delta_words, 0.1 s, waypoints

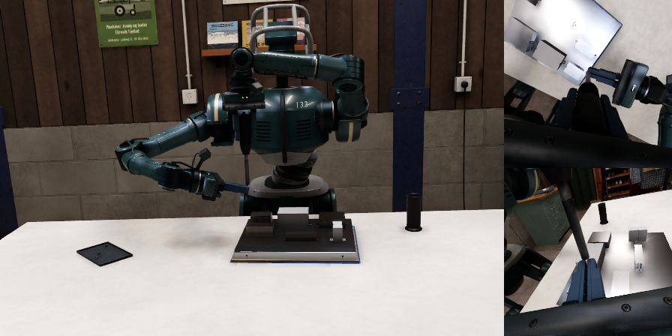R -41 370 1416, 94 27 21, 22 0 -97, 2. L -30 218 1419, 0 100 -1, -97 0 -23, 33. Base. Camera 1279, -1 21 98, 100 5 0

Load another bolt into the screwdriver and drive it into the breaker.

R up 1 away 1 cw 2 close 2 L up 1 close 18 B500500500
